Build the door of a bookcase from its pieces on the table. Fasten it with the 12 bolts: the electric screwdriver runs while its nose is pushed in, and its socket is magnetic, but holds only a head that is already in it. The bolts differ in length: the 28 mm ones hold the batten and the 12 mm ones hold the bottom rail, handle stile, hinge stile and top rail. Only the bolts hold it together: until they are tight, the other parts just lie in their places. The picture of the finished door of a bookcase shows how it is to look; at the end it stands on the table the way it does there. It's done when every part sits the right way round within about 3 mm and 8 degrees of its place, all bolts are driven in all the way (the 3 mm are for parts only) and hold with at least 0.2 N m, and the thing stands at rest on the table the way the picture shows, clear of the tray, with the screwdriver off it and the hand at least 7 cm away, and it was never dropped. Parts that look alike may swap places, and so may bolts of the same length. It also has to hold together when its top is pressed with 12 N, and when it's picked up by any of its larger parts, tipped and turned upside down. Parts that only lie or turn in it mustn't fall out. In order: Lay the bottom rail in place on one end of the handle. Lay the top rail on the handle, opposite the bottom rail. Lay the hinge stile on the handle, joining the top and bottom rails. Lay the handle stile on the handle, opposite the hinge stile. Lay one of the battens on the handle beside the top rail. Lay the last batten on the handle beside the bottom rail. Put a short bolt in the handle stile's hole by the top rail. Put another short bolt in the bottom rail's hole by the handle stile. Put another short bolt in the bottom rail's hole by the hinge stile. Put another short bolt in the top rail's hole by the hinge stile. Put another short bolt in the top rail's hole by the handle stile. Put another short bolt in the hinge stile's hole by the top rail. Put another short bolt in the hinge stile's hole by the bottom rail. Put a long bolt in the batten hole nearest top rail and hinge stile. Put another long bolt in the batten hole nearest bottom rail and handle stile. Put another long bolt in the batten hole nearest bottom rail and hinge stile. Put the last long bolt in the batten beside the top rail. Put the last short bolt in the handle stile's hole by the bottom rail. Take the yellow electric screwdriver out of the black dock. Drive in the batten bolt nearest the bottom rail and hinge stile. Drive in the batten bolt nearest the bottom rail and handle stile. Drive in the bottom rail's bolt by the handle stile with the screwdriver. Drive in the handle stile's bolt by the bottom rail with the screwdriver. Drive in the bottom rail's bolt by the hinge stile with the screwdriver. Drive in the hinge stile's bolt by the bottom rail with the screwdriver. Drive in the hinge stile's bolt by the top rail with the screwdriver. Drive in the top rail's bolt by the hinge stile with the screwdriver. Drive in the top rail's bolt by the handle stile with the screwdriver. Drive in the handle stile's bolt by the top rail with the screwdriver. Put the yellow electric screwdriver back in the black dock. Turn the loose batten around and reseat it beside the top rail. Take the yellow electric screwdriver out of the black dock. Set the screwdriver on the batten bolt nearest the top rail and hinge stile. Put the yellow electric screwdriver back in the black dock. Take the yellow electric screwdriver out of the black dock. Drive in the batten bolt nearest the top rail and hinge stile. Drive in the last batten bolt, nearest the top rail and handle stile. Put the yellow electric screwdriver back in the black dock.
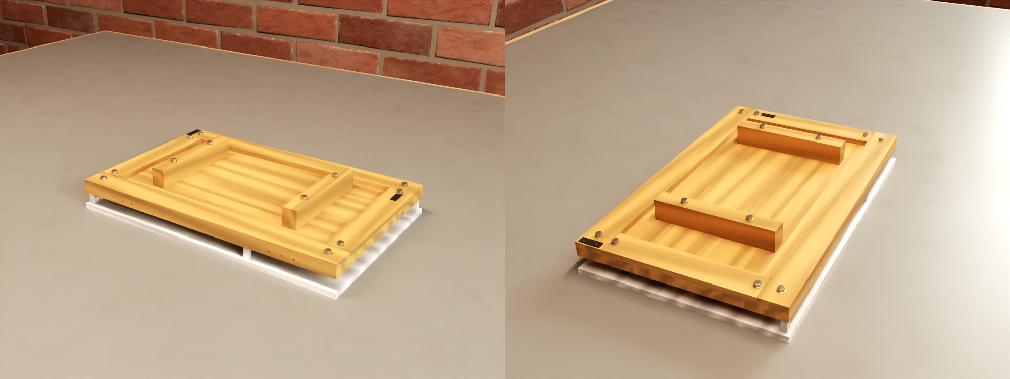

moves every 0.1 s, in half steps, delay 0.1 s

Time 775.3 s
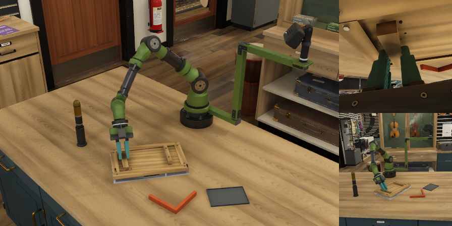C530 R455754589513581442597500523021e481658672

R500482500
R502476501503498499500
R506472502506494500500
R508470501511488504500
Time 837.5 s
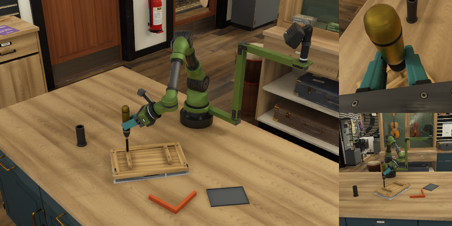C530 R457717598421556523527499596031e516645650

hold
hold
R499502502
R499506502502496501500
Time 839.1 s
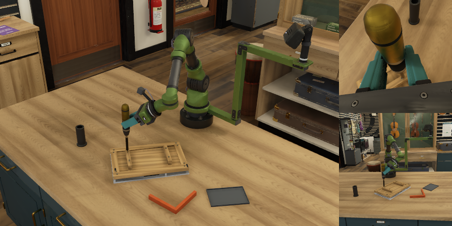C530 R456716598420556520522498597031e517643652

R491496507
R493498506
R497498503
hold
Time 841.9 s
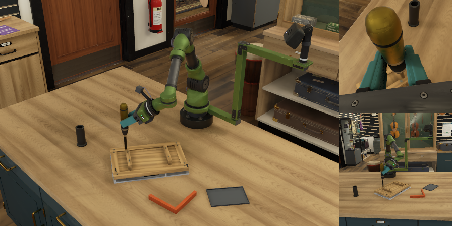C530 R455715600420556519522498597031e517643653

hold
hold
hold
hold
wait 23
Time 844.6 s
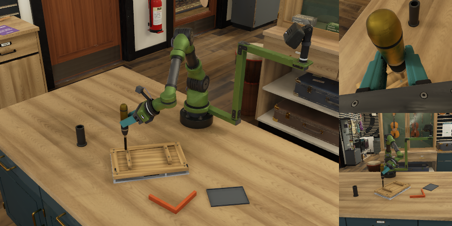C530 R455715600420556519522498597031e517643653

hold
hold
hold
hold
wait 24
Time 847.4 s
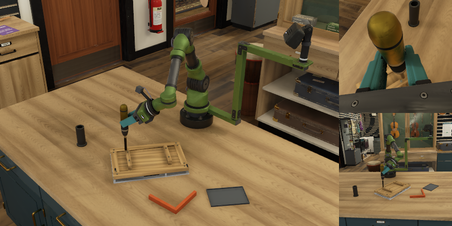C530 R455715600420556519522498597031e517643653

hold
hold
hold
hold
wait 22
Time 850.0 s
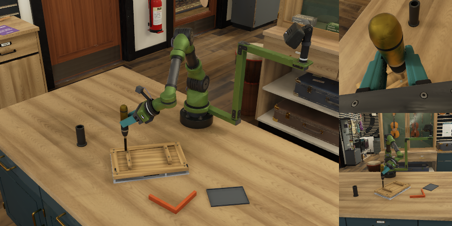C530 R455715600419556519522498597031e517643653

hold
hold
hold
hold
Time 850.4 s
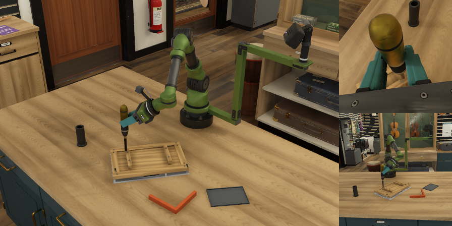C530 R455715600420556519522498597031e517643653

hold
hold
hold
hold
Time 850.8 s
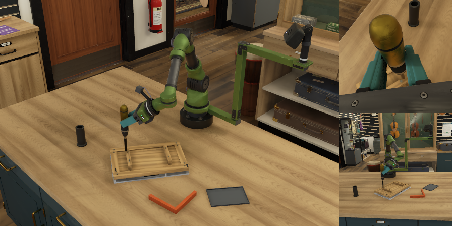C530 R455715600420556519522498597031e517643653

hold
hold
hold
hold
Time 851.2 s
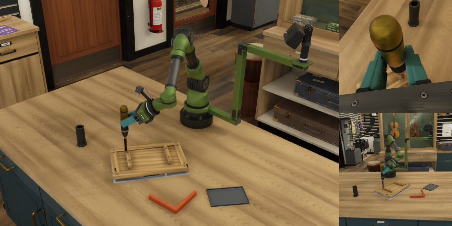C530 R455715600420556519522498597031e517643653

hold
hold
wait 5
R500496500
R500492500
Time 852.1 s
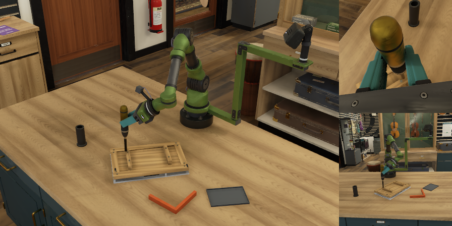C530 R455715600420556519522498597031e517643653

R499484502
R497474501
R489468506499504502500
R477466514499508502500
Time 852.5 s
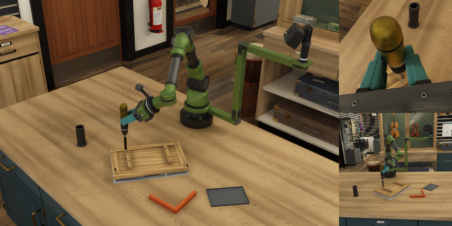C530 R454712600420556519522498597031e518642655

R457468526500512500500
R438470538500518500500
R426476546500522500500
R421480548500524500500
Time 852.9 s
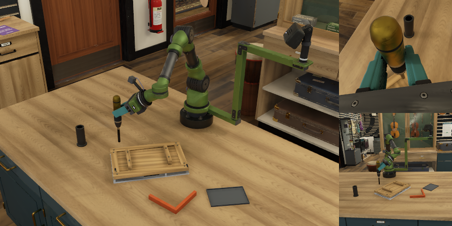C530 R446705605422556527531499595031e516642656

R415480550499524502500
R415480550499524502500
R415480550500524500500
R415480550500524500500
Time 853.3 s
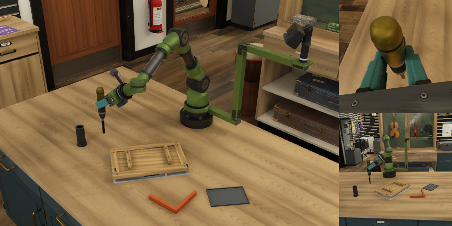C530 R428701616428556540548499588031e509645655

R417480551499524502500
R418482549499524502500e444538488
R425488543500522500500
R440498536500518500500
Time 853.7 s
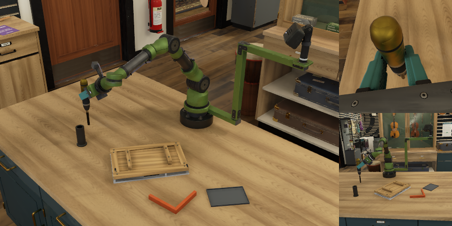C530 R410697627437557553563499577031e499652652

R460506525501512503500
R477514514501506503500
R490512504
R496506500
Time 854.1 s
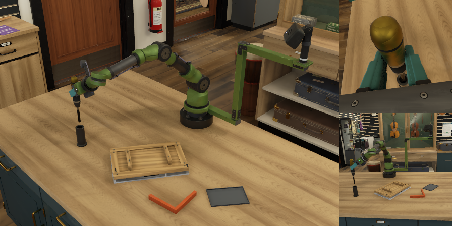C530 R400699633442557559571499571031e492658650

hold
hold
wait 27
R500500500
R503502499
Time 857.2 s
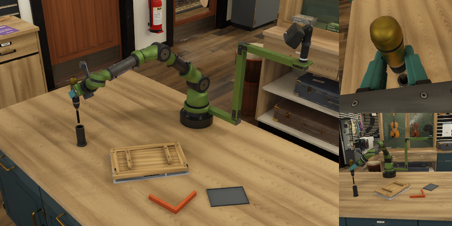C530 R400700633442557559571499571031e491659650

R503510499
R501520498
R500532500
R500540500
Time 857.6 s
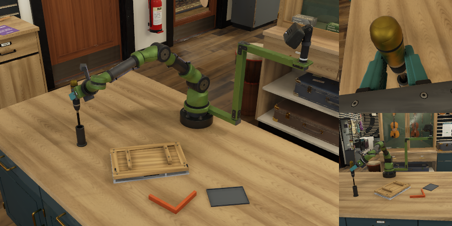C530 R400703633442556559571499571031e491659650

R500548500
R500552500
R501552503
R500548500
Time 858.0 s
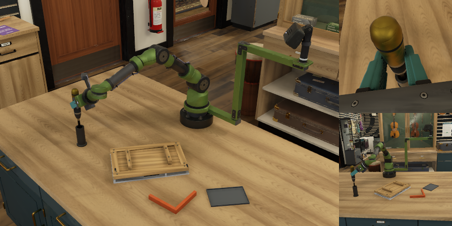C530 R400714633442556559571499571031e490661649

R500544500
R500538500
R500528500
R500522500
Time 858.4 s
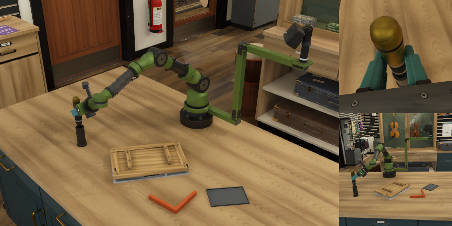C530 R400723633442556559571499571031e488664648

R500516500
R500512500
R500506500
hold
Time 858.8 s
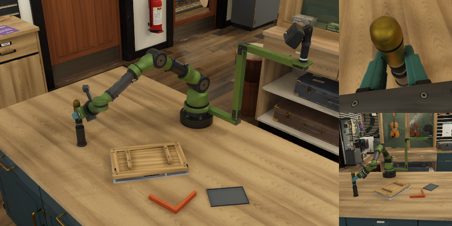C530 R400727633442557558571499571031e487665647

R499500502500502500500
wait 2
R499500502
R499500502502500501521
R499502502
hold
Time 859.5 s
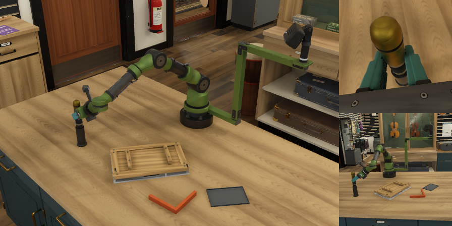C530 R400727633443557559571499570031e487665647

hold
hold
hold
hold
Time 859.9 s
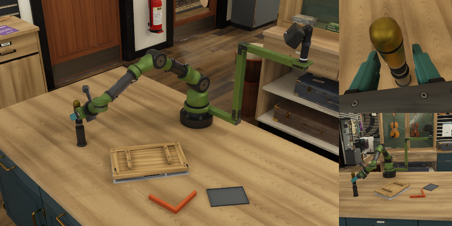C530 R400727633443557559571499570052e487665647

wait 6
R500500500500498500500
R500502500500494500503
R500504500500488500500
R500506500500482500497
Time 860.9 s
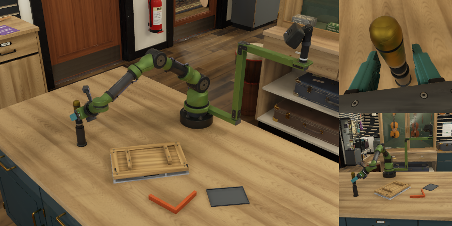C530 R400727633441557558570499572052e487665647

R499506497498476499500e504474527
R499508497498472499493
R498510499500470500500
R500510500500468500497
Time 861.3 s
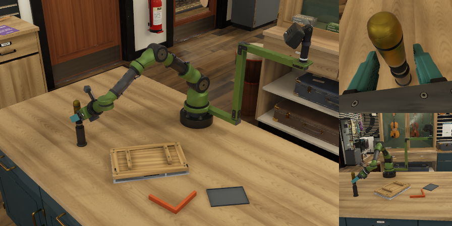C530 R400729633433557547557499582050e489659652

R501510498500468500500
R500510500500470500500
R500508500500474500500
R500506500500480500500
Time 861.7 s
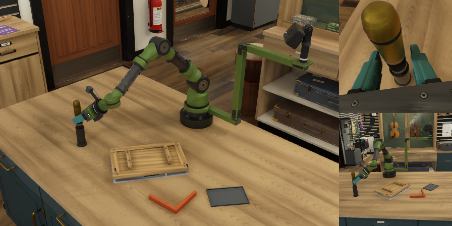C530 R399731632423557530536499593047e491654658

R501504498500488500500
hold
R500500500500498500500
R500500500500500500460
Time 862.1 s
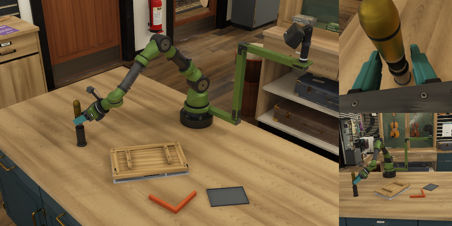C530 R400732632421557522527499596047e492652660

R499500502500500500460
R500500500500500500460
hold
R500500500500500500460
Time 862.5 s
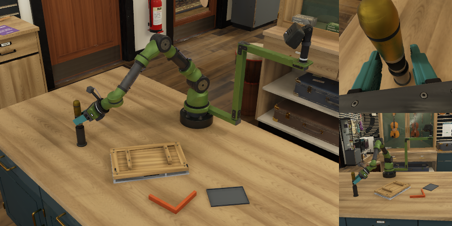C530 R400732632421557522526499597042e492652660

R499500502500500500490
R499500502500500500490
R499500502500500500490
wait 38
R499496502
R500488500
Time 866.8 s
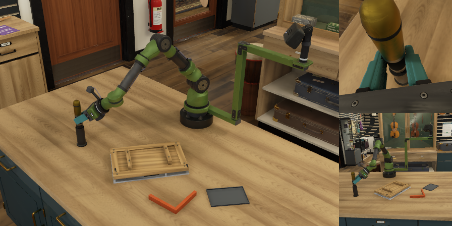C530 R400732632421557521526500597031e492652660

R500472500
R500458500
R501446498500500500500
R501434498
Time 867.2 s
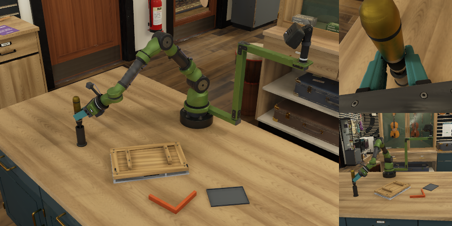C530 R400726633421557522526499597031e494650662

R501430498
R498434499
R498444499
R500454500
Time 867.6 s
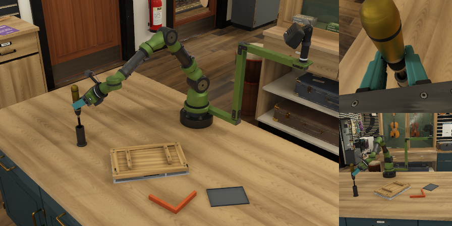C530 R400712632421557522526499597031e498646665

R503466499
R503480499
R512488492
R526492484
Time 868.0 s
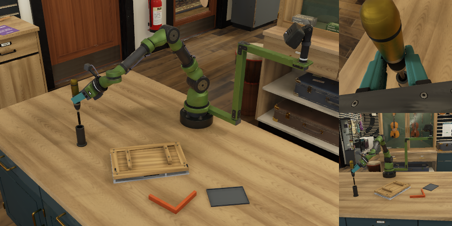C530 R400706632421557522526499596031e501644666

R545498473
R565504461
R577512453e523492492
R584518452
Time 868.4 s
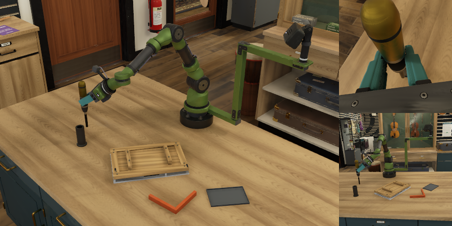C530 R411706625421557522526499597031e505643665

R586520452
R587520451
R587520451502502501500
R585520450
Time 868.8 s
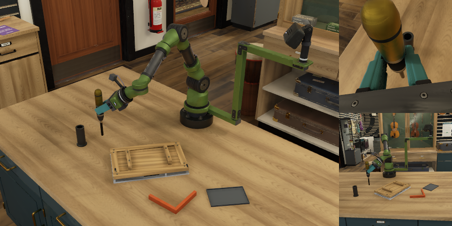C530 R430710615421557522526499597031e510642662

R582522451
R581520453
R573516458
R557512465
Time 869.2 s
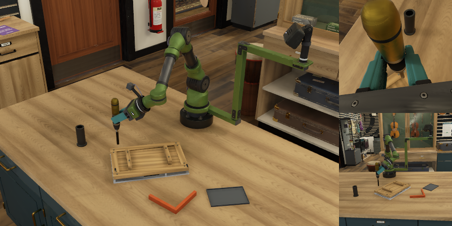C530 R448715604421556523527499596031e514643656

R535506477
R514502491
R503500499
hold
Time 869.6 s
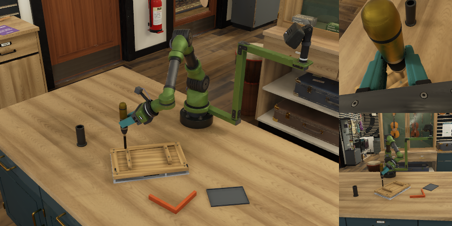C530 R454716601421557523527499596031e515644652

hold
hold
hold
hold
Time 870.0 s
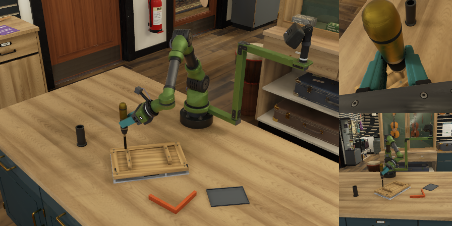C530 R454716601421557523527499596031e515644652

hold
hold
hold
hold
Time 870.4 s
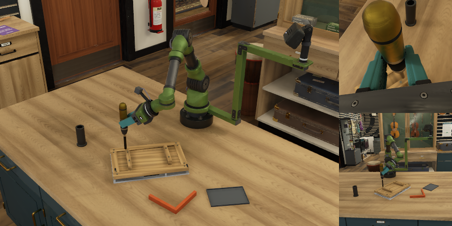C530 R454716601421557523527499596031e515644652

hold
hold
hold
hold
hold
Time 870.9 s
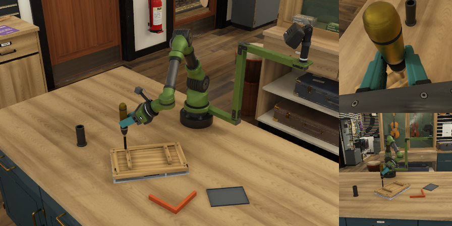C530 R454716601421557523527499596031e515644652

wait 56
R503498497
R505496493
R508494490
R511494489
R511496489
